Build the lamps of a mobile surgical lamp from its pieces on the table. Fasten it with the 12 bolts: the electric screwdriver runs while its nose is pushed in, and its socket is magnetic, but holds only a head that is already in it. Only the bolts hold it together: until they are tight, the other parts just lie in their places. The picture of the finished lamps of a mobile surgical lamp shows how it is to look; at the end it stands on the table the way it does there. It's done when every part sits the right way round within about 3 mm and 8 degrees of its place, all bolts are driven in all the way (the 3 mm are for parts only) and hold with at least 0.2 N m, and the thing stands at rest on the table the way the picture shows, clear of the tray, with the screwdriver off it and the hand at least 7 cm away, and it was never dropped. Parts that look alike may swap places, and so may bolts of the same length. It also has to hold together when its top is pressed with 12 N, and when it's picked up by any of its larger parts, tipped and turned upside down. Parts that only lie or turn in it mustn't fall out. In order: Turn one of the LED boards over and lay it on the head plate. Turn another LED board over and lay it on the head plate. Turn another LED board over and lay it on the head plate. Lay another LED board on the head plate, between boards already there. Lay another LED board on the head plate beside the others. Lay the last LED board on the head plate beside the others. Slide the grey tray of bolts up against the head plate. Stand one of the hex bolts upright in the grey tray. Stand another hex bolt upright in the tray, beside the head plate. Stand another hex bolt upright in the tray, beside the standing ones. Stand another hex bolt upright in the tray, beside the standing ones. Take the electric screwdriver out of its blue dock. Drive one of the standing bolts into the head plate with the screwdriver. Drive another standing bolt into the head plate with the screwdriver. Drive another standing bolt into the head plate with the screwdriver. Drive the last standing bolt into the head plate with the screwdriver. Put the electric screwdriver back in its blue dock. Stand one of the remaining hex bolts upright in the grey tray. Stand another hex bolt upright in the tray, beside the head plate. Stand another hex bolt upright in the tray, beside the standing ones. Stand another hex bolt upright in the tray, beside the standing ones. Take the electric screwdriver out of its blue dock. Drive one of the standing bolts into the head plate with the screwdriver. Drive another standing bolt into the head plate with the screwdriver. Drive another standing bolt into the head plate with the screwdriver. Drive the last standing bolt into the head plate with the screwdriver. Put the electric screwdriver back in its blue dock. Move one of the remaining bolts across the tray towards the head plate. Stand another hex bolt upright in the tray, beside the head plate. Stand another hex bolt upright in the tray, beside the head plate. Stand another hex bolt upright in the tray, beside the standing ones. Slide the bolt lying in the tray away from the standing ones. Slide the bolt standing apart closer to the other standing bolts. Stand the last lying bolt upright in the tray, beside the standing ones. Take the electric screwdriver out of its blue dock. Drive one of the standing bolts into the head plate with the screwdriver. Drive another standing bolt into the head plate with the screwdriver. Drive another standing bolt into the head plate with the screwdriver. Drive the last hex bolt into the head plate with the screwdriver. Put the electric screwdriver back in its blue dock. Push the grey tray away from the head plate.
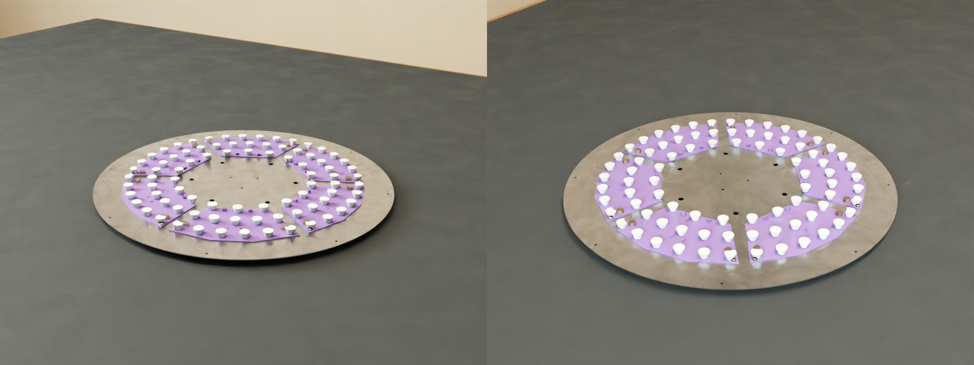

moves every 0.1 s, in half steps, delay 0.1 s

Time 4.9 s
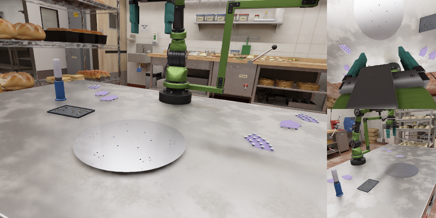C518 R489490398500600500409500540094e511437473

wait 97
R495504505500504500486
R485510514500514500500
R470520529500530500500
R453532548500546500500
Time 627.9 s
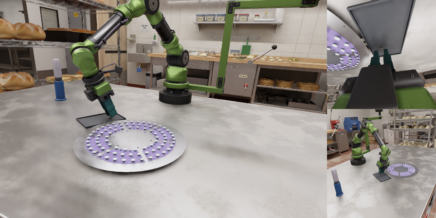C518 R455560418530592526435500576015e481462448

R520488466466510542500
R522500465466510542500
R514512475477508529500
R505516488488504516500
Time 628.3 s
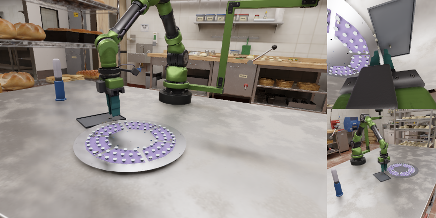C518 R458558412504600504440500580015e493450454

R501510496
hold
hold
hold
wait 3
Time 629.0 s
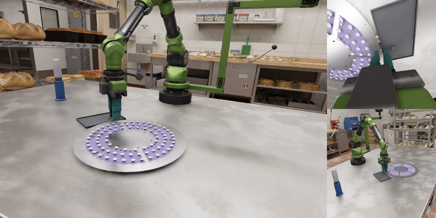C518 R459560411500600500441500581015e495449454

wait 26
R502502499500500500497
R502508499500500500508
R502512499
R500512500
R498508501
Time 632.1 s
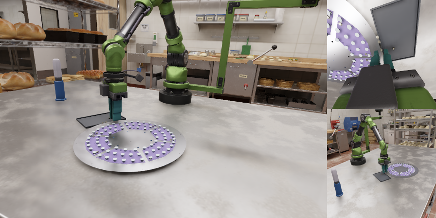C518 R459562411500600501441500581012e495450453

hold
hold
R500500500498500501497
R500500500498500501496
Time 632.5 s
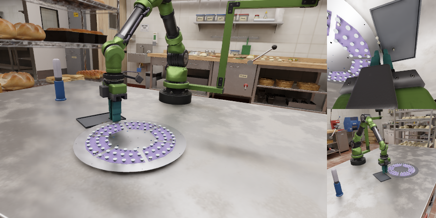C518 R459563411500600500441500581013e494450453

R500500500500500500508
hold
R500500500500500500497
hold
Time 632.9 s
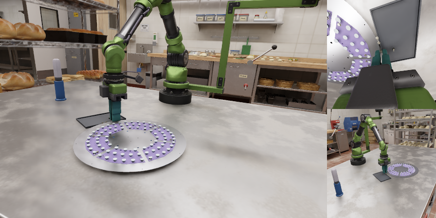C518 R459563411500600500441500581011e494450453

R500500500500500500497
hold
hold
R500500500500500500497
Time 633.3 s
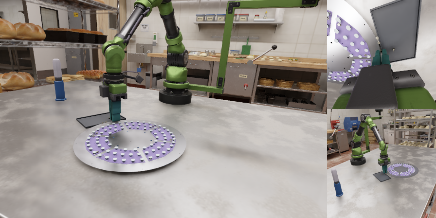C518 R459563411500600500441500581007e494450453

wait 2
R500500500500500500508
hold
R500500500500500500497
hold
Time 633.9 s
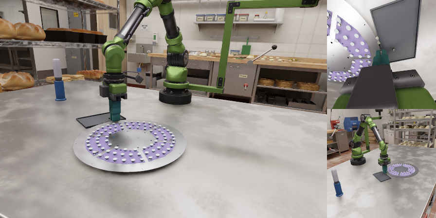C518 R459563411500600500441500581005e494450453

hold
R500500500500500500508
hold
hold
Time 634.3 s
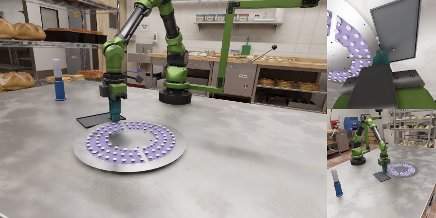C518 R459563411500600500441500581005e494450453

hold
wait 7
R498500499
R493502496
R492502494
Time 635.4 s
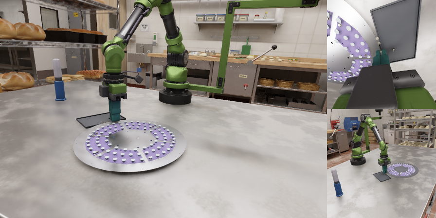C518 R458563411500600500441500581005e494450453

R492502494
R492502494
R492502494
R495502497
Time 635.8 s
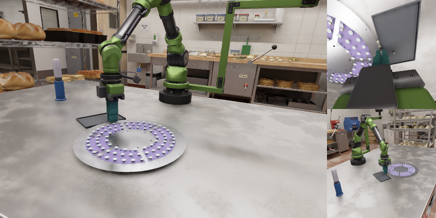C518 R457563409500600500441500581005e493451452

hold
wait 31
R500502500502500499515
R500502500502500499505
hold
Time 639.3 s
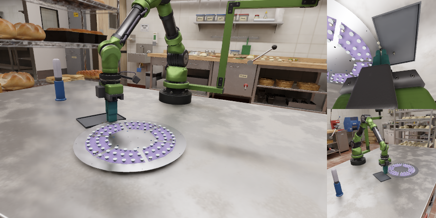C518 R456563409500600500441500581005e493452452

hold
hold
hold
hold
R500494500
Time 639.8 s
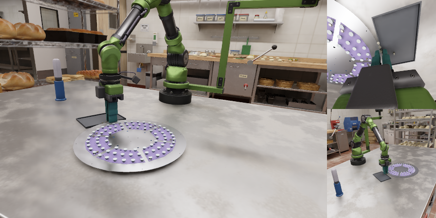C518 R456563409500600500441500581010e493452452

R501488502500498500506
R500480506504498493500
R499478513514498482500
R496484522527494464500
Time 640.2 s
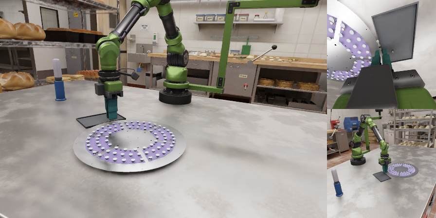C518 R456560410504600503440500580010e493451453

R496490530540492450500
R494494533544492447500
R496498530539494452500
R497510521527496468500
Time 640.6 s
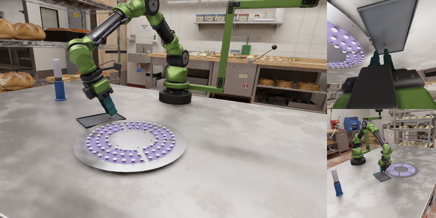C518 R455557417540585534435500576016e478468445

R499520511512498484500
R499516504504498493500
hold
hold
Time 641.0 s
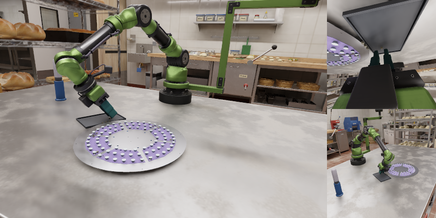C518 R455560418546580539434501575016e475473443

hold
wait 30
R501504502
R497510503501500502500
R497512503
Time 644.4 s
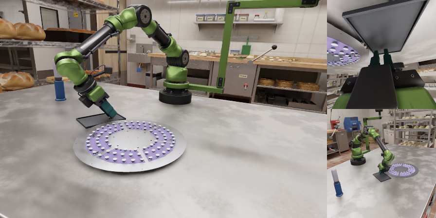C518 R455561419546580539434501575016e475473443

R499508502
hold
hold
R500500500500500500497
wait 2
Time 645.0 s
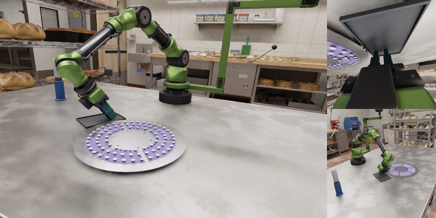C518 R454562419545580539434500576016e475474443

hold
R500500500500500500497
hold
R500500500500500500497
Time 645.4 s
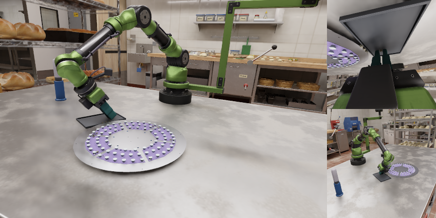C518 R454562419545580539434500576010e475474443

hold
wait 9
R502488499497502503500
R505474497492504510500
R514476490480506526500
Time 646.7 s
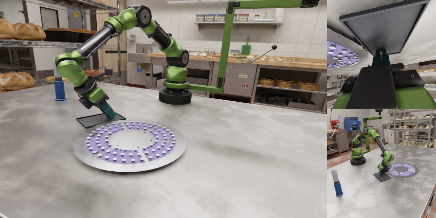C518 R455561419545581538435500576006e475473443

R524488483467510540500
R527496478462514550500
R523498477461514554500
R518504481468510544500
